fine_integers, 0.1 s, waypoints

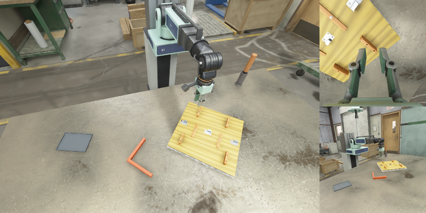R 608 -19 119, 0 0 -100, -100 -10 0, 26. Base. Camera 1029 -334 670, -61 16 -77, 26 96 -1
60773,-1885,11867,-23238,21114,73,2634,0,0,0

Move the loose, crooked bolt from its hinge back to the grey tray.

63529,-9024,8365,-22160,22366,79,2635,0,-16,-1
